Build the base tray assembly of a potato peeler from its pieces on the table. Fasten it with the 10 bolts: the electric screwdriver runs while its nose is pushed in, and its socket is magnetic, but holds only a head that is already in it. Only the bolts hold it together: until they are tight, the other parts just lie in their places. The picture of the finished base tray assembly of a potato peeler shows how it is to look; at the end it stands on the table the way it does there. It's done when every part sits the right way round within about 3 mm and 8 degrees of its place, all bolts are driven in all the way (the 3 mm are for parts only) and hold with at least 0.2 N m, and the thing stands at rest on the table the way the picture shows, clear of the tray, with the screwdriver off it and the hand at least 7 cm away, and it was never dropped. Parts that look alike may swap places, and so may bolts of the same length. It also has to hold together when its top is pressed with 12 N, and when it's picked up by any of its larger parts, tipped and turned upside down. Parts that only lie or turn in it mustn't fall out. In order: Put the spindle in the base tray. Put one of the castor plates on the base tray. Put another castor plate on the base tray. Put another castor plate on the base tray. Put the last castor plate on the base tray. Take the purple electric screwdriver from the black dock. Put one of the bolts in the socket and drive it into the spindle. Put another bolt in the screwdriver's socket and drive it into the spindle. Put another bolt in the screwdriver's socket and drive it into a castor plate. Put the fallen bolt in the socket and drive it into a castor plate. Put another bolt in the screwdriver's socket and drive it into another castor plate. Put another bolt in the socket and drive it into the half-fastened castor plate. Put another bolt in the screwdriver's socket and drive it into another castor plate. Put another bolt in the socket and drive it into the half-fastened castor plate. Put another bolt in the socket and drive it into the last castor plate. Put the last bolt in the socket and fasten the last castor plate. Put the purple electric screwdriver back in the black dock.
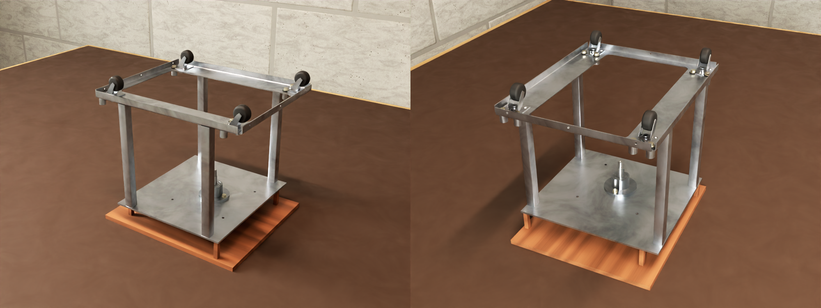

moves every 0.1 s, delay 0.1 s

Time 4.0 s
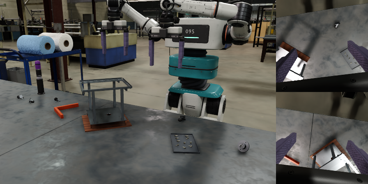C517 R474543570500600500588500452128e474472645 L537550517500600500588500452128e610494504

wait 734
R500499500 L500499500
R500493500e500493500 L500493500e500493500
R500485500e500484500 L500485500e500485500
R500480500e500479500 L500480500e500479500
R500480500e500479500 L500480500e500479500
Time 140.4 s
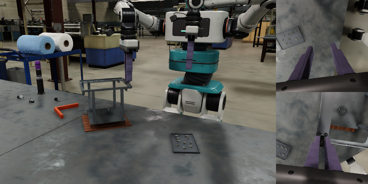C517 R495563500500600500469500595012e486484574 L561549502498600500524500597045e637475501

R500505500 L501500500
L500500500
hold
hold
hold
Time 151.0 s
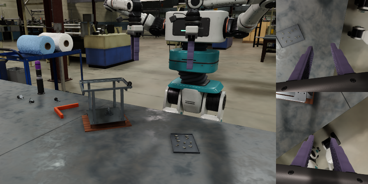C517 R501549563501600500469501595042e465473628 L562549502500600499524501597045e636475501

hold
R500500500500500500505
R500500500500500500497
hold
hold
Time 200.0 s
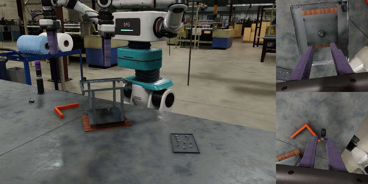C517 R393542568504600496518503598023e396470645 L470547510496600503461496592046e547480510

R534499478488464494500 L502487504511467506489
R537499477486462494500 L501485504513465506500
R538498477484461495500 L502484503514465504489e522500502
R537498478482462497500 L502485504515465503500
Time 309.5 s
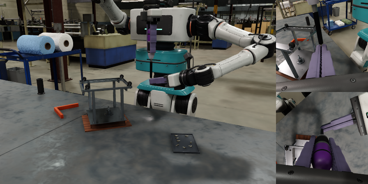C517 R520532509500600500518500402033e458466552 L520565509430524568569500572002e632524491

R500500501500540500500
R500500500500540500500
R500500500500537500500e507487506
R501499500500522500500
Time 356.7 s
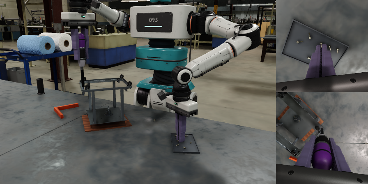C517 R449536483499600500441500419032e439474558 L548614461505600503446500584002e610515479

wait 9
R500497500 L500499500
R500491499 L500495500
R500484499 L500489500
R501476501 L499481501500502501500
R503474502500499500500 L497477505502504503500
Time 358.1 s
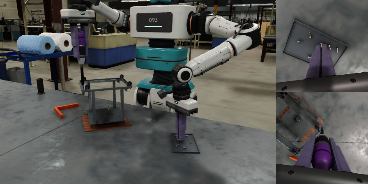C517 R449533483499600500441500419032e440473557 L548612461505600503446500584002e610514479

R509481504500496500500 L494479511505507507500
R517489506500492500500 L489482516507512511500
R527496510500486500500 L486483523510517516500
R535500513500481500500 L483480528512520520500
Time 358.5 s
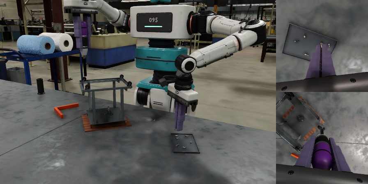C517 R453525485499600500447500415032e441469558 L545603465495600508457490590002e616511481

R542501516500479500500 L482476532512522523500
R546501517501477499500 L480473534512524527500
R548501516501476499500 L480473535510524529500
R548502515500477499500 L480473536508522531500
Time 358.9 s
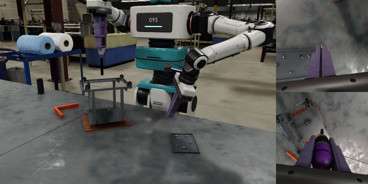C517 R473526492499600500481499402032e442467560 L536591480465587535503464593002e627513486

R546503516500477500500e510495495 L481471536507520533500
R546504516501476500500 L482470535505518534500
R546504516501476499500 L482470533503516534500
R546504516500477499500 L482472530502513533500
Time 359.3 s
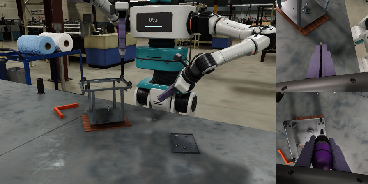C517 R494527499499600500518500402032e447466556 L527578496441559555547470583002e632518491

R544503516500478500500 L485476525501510529500
R541501515500479500500 L489480520501508523500e499510502
R532500511500483499500e516498493 L493485514501505517500
R522500508500488499500 L495490510500503512500
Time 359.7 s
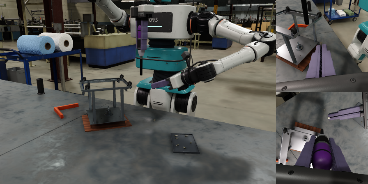C517 R511529506499600499546500411032e453466553 L522569505431534564565490575002e633522492

R514499505500493500500 L497494507500503507500
R508499503501496500500 L498496504500502504500
R504499501 L499498502500501502500
R502500501500499499500 L500500501500500501500
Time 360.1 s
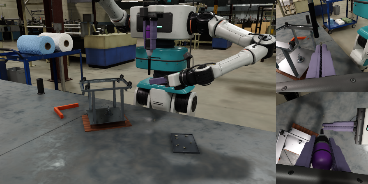C517 R518529508500600500558500418032e457465551 L520565509430525567569499572002e632525492

L500500501
hold
hold
hold
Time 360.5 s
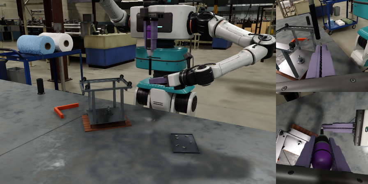C517 R519529508500600500558499419032e457465551 L520565509430524567569500572002e632525492

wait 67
R501502501
R503505503
R503505502
R502504501
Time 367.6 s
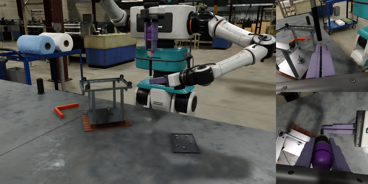C517 R520531509500600500558499419032e457466551 L520565509430525567569500572002e632525492

R501504500
R500503500500501500500
R500501500500514500500
R501500501500531500500 L500499500
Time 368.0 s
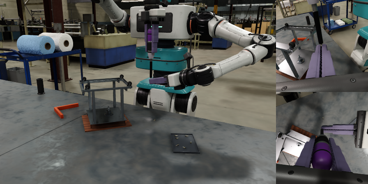C517 R520532509500600500555500416032e457466551 L520566509430525567569500572002e632525492

R501500501500539500500
R500500501500540500500e505486506
R499500500500541500500
R500500500500541500500
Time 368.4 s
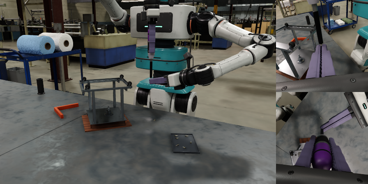C517 R520532509500600499499499400032e458462553 L520565509430525567569500572002e632524492

R500500500500540500500
R500500500500539500500
R500499500500527500500
hold
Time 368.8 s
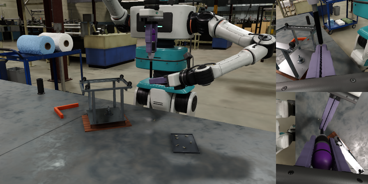C517 R520532509500600500444500417032e460457555 L520565509430525567569500572002e632524492

R500499500
R500499500500500500500
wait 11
R500500500
R500501500500498500500
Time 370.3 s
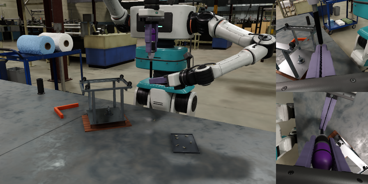C517 R520532509500600500440500420032e461457555 L520565509430525567569500572002e632524492

R500502500500484500500
R500501500500468500500e496507496
R500501501500461500500
R500500501500460500500
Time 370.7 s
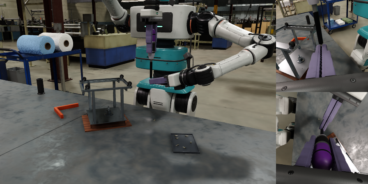C517 R520533509500600500469500405032e459460554 L520566509430525567569499572002e632524492

R500501500500460500500 L500499500501500501500
R500501500500459500500
R500500500500459500500
R500500500500461501500e499508496
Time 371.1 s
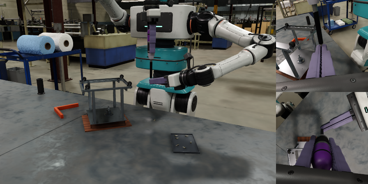C517 R520533509500600499524499403032e457464552 L520566509430524567569499572002e632525492

R500499500500475500500
R500498500
R500498500500499500500
hold
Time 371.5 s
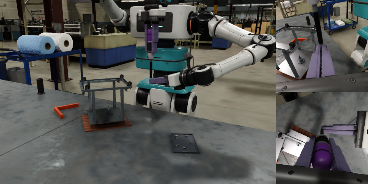C517 R520532509500600499558499419032e457466551 L520565509430524567569500572001e632525492

hold
hold
hold
hold
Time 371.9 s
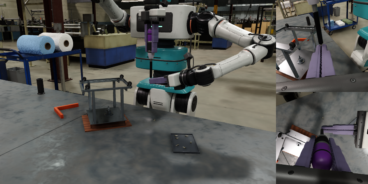C517 R520532509500600499558499419032e457466551 L520565509430524567569500572001e632525492

hold
hold
hold
hold
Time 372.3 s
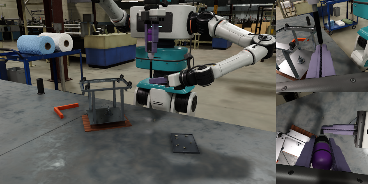C517 R520532509500600499558499418032e457466551 L520565509430524567569500572002e632525492

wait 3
R500500500
R501500500500504500500
R501500500500519500500
R501499500500534500500
R500499500500540500500
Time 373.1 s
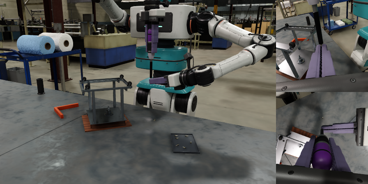C517 R520533509500600499547500412032e457466551 L520565509430524567569499572002e632525492

R500499501500540500500e504487506
R500499501500540499500
R500499500500540500500
R500499500500541500500
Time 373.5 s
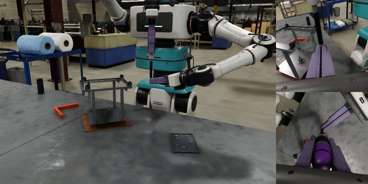C517 R520533509500600500487500401032e459461553 L520565509430524567569500572002e632525492

R500498500500537500500e507488507
R500498501500521500500
hold
R500498500500501500500
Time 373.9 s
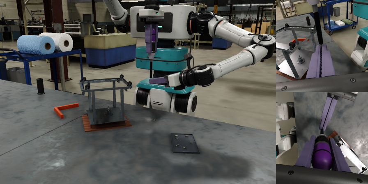C517 R520532509500600500441500419032e461456555 L520565509430524567569499572002e632525492

hold
hold
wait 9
R500498500
R500495500
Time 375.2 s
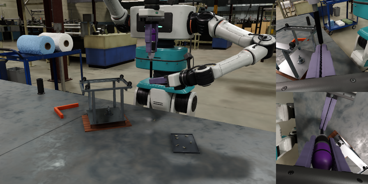C517 R520532509500600500440500420032e461456556 L520565509430524567569499572002e632525492

R499492500500498500500
R499493500500494500500
R499496500500489500500
R499498500500481500500
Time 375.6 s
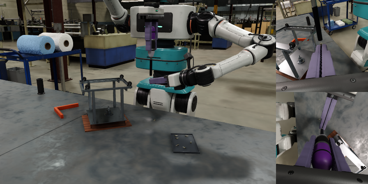C517 R520530509500600500444500417032e461456556 L520565509430524567569500572002e632525492

R500499500500475500500
R500499499500472500500
R500498499500471500500
R499498499500470500500e497506497
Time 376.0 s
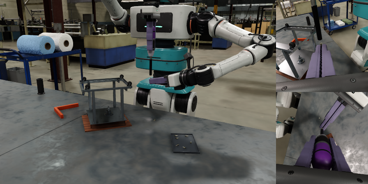C517 R519529509500600500482500402032e459460554 L520565509430524567569499572002e632525492

R499499499500470500500
R499499500500471500500
R499499500500471500500
R499499500500472501500
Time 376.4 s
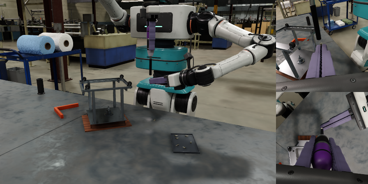C517 R519529508500600500522500402032e458463553 L520565509430524567569500572002e632525492

R499499499500476501500
R500499500500483500500
R500499500500491500500
R500499500500496500500
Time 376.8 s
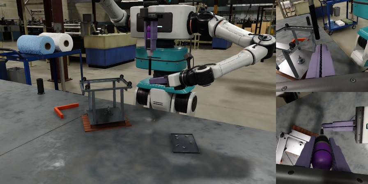C517 R519529508500600499556500417032e457466551 L520565509430524567569499572002e632525492

hold
hold
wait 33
R501500501
R503503501
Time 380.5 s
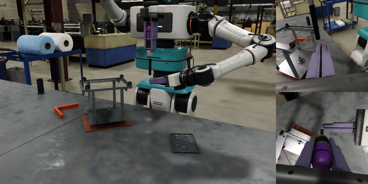C517 R519529508500600500558500418032e457466551 L520565509430524567569499572002e632525492

R503506502
R502505502
R501504501
R501503500
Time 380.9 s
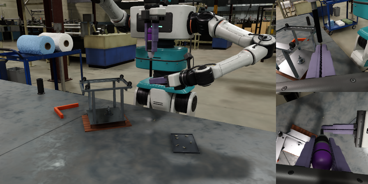C517 R520532509500600499558500418032e457467550 L520565509430524567569499572002e632525492

R500503500500508500500e501496502
R500501500500524500500
R500500500500536500500
R500499500500540500500
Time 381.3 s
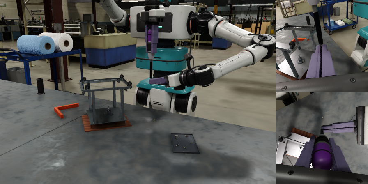C517 R520533509500600500543500410032e457466551 L520566509430524567569499572002e632525492

R500499500499541500500
R500499501499541500500
R500499501500540500500e505486507
R500499500500540500500
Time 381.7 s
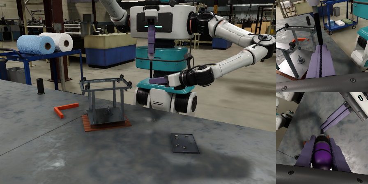C517 R520533509500600499482499402032e459461553 L520565509430524567569499572002e632525492

R500499500500533500500
R500498500500516500500
R500497500500504500500
hold
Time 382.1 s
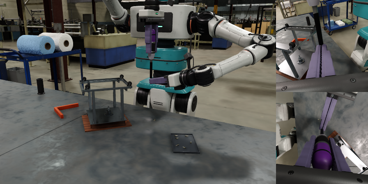C517 R520533509500600500441500420032e461457555 L520565509430524567569500572002e632525492

hold
hold
hold
hold
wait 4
